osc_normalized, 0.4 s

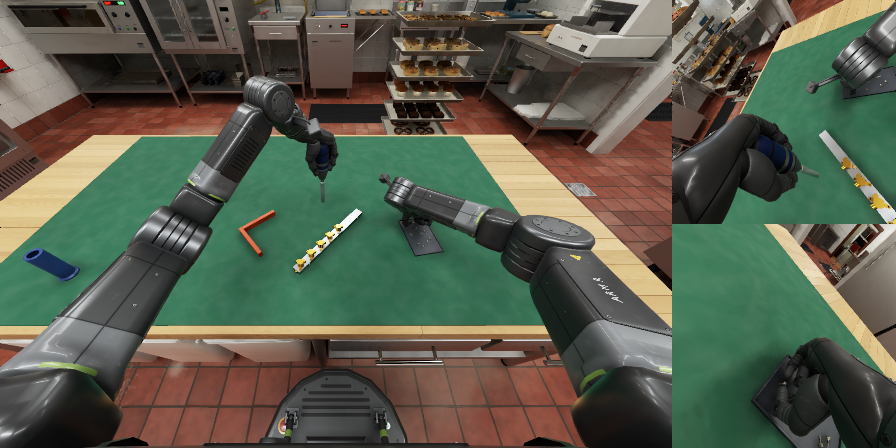R 611 -266 4, 2 -3 -100, 43 -90 4, 3, tips 18 34 106, 18 60 108, 6 43 74, -10 40 66, -21 39 60. L 610 37 232, 0 0 -100, -71 71 0, 26, tips 14 -27 124, 23 -67 125, 6 -68 125, -10 -43 56, -21 -42 51. Base. Head 0 46. Camera 106 -1 592, 65 0 -76, 0 -100 0

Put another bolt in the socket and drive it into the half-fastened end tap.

[-0.003, -0.006, -0.024, 0.000, 0.000, 0.000, 0.95, 0.000, 0.000, 0.000, 0.000, 0.000, 0.000, 0.000, 0.000, 0.000, 0.000, 0.000, 0.000, 0.000, 0.000, 0.000, -0.002, 0.002, 0.001, 0.000, 0.000, 0.000, 0.78, 0.000, 0.000, 0.000, 0.000, 0.000, 0.000, 0.000, 0.000, 0.000, 0.000, 0.000, 0.000, 0.000, 0.000, 0.000, 0.000, 0.000, 0.000, 0.000, 0.000]
